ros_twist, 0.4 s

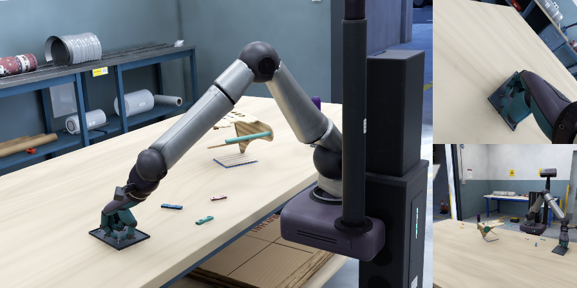R 437 448 11, -1 0 -100, 98 19 -1, 3, tips 17 34 107, 18 60 108, 7 44 74, -10 40 66, -21 39 59. Base. Camera -560 1277 622, 60 -75 -28, -79 -61 -6

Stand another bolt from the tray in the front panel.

twist: {linear: {x: 0.003, y: 0.008, z: -0.019}, angular: {x: 0.00, y: 0.00, z: -0.01}}
gripper: {position: 0.003}
thumb: {thumb_x: 0.000, thumb_y: 0.000, thumb_z: 0.000}
index: {index_x: 0.000, index_y: 0.000, index_z: 0.000}
middle: {middle_x: 0.000, middle_y: 0.000, middle_z: 0.000}
ring: {ring_x: 0.000, ring_y: 0.000, ring_z: 0.000}
little: {little_x: 0.000, little_y: 0.000, little_z: 0.000}
cmd_vel: {linear: {x: 0.000, y: 0.000}, angular: {z: 0.000}}
